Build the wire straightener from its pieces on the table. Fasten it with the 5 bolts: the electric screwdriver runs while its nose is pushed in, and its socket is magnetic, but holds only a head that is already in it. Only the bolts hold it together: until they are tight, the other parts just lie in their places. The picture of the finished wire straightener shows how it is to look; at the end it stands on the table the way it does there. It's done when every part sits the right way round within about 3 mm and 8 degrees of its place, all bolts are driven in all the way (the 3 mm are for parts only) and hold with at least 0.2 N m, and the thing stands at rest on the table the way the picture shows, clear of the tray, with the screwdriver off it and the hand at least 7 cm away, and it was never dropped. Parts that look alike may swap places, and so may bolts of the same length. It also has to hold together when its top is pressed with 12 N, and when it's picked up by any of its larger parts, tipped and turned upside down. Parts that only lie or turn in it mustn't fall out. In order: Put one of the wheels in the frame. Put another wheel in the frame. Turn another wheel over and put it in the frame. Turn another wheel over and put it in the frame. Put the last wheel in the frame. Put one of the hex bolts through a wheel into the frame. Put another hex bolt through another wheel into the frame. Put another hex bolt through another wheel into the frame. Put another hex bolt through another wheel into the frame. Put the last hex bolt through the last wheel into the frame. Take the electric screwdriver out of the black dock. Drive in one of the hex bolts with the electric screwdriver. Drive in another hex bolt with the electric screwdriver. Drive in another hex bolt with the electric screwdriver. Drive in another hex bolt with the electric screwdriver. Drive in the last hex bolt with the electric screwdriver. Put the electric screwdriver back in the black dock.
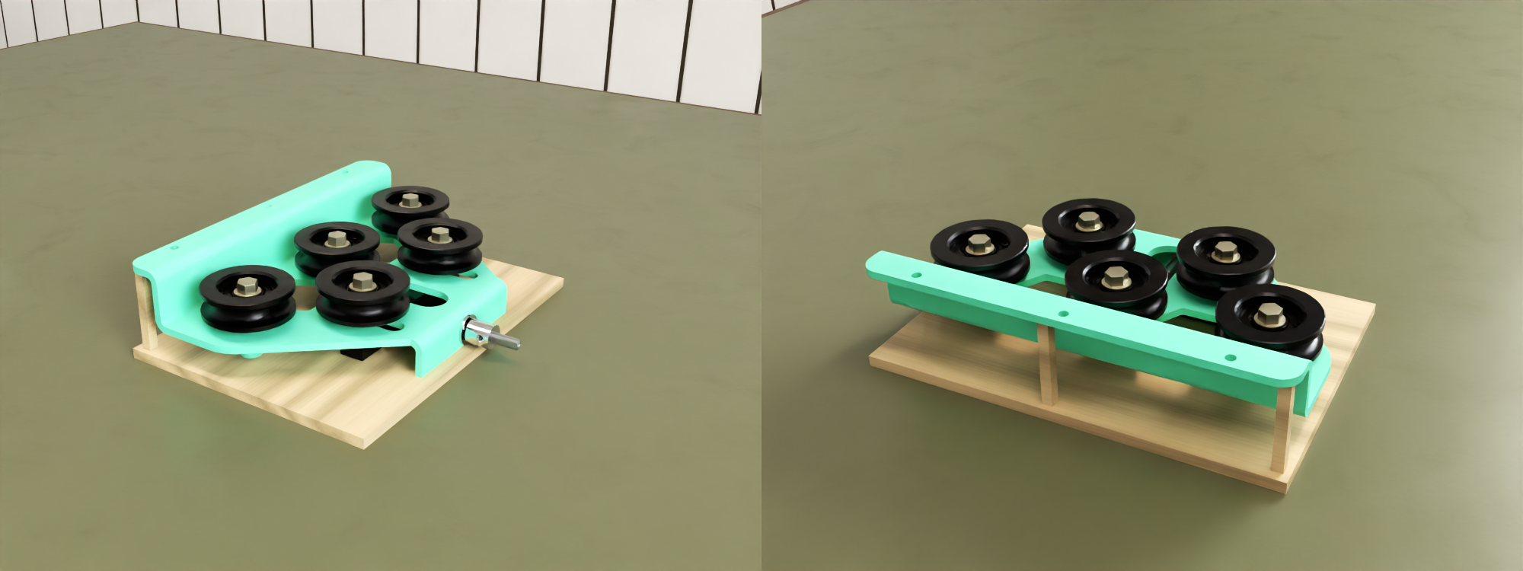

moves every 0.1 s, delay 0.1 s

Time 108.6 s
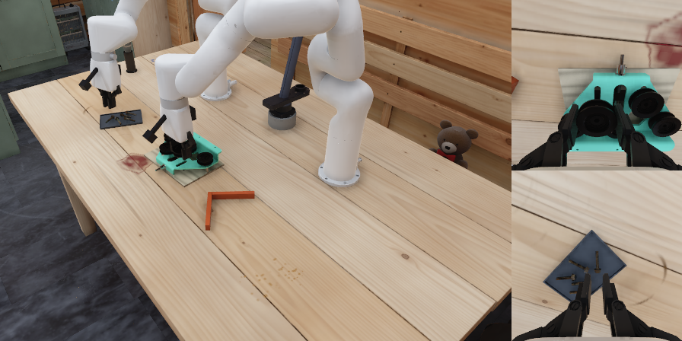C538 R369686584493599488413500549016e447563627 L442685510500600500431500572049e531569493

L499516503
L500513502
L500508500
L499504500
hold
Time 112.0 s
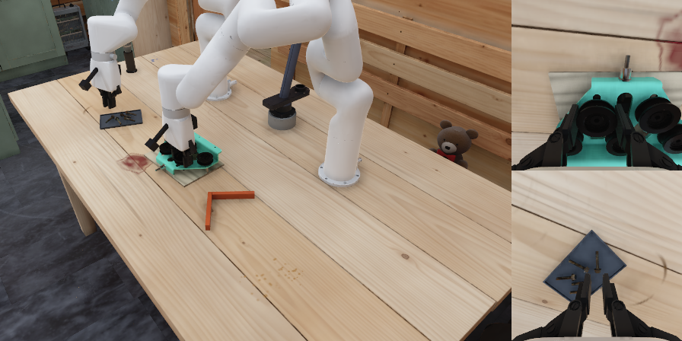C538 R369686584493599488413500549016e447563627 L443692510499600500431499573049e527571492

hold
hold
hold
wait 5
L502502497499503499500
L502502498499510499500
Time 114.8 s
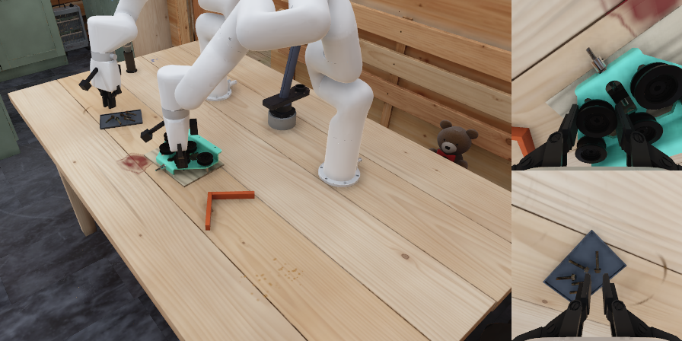C538 R369686584493599488413500549016e447563627 L442693510500600500485500599049e526572490

L501502500500492500500
L501503500500493499500
L500502500500495500500
hold
hold
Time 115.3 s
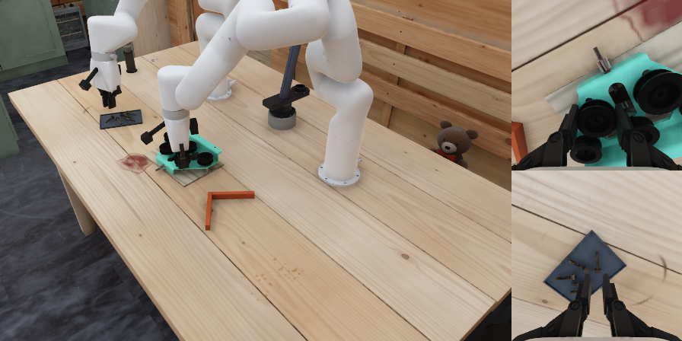C538 R369686584493599488413500549016e447563627 L442693510499600500475500597049e526572491

hold
hold
hold
Le499500504
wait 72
R500501499
R498505496503499499500
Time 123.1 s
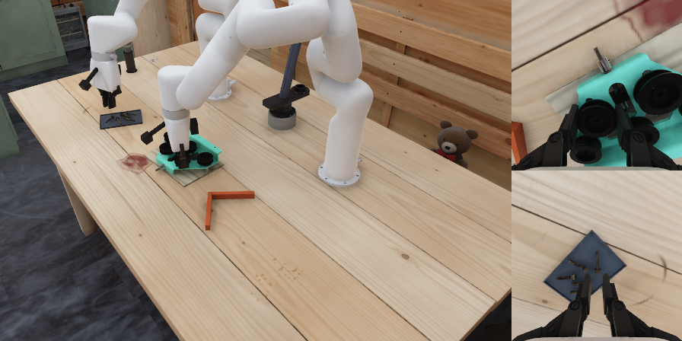C538 R369686584493599488413500549016e447563627 L442693510499600500474500597049e526571492

R495510492506499497500
R493516487508498495500
R492521486509498495500
R495521490506499497500
R497519496
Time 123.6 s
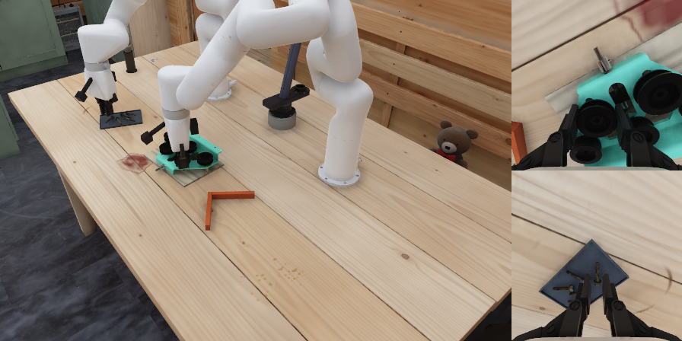C538 R366693580499600498412500547016e441566615 L442693510499600500474500597049e526571492

R499514500
R500509499
R500504499
hold
hold
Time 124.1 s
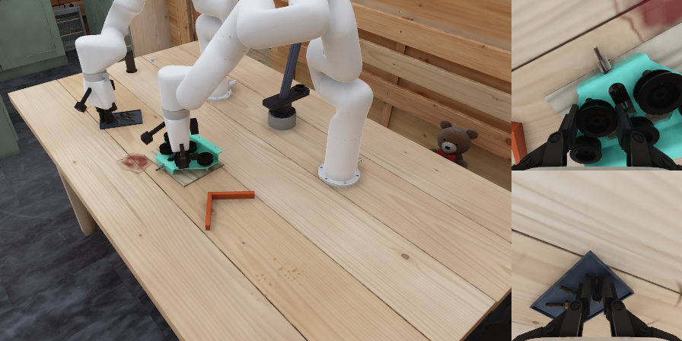C538 R365699578500600500412500547016e437569609 L442693510499600500474500597049e526571492

hold
hold
R500502500500500500484
R500501500
R500500500
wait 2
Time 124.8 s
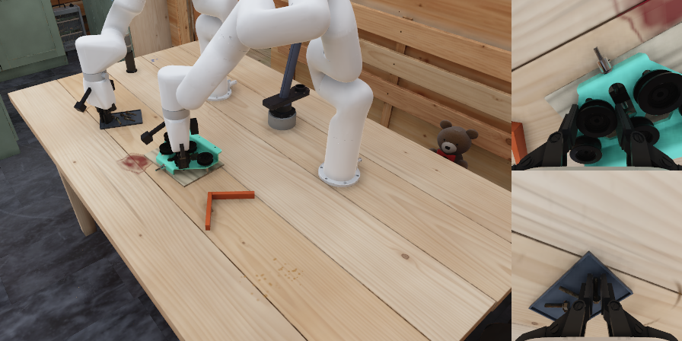C538 R365699578499600500412499547010e437569609 L442693510499600500474500597049e526571492

hold
hold
hold
hold
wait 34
L501502500500500499514
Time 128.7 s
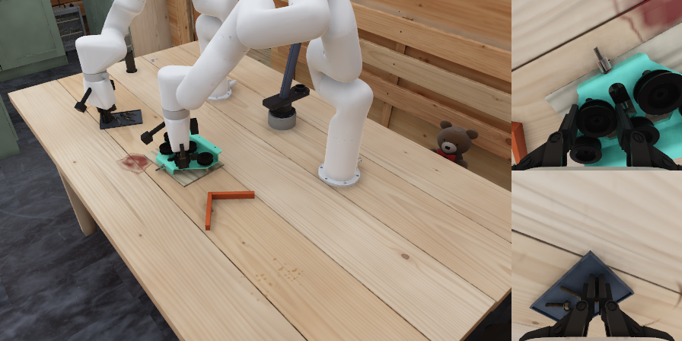C538 R365699578500600500412500547005e437569609 L442693510499600500474500597049e526571492

L501502500500500499505
L500501500
hold
R500498500 L499496501
R499492500 L500491501
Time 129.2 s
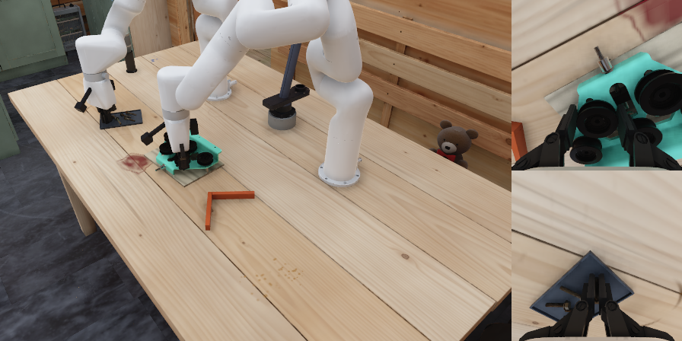C538 R365699578500600500412500547005e437569609 L443693510500600500474500597054e526571492

R500483500498506498500 L499481501501499501500
R502476498494517495500 L498470503502498502500
R506474497492526491500 L492463508506495504469
R511474495492531488500 L484461520511491507500
R515477493492533486500 L476464529514488508500
